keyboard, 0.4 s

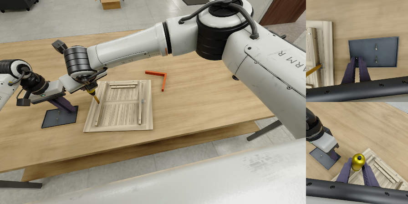R -273 393 362, -41 79 46, 74 0 67, 32. L -399 522 321, 13 99 4, -96 14 -26, 11. Base. Head -12 55. Camera 540, 0 82 57, 100 0 0

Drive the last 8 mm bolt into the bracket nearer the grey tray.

R> x32 L> a1 r3 w2 j1 z3
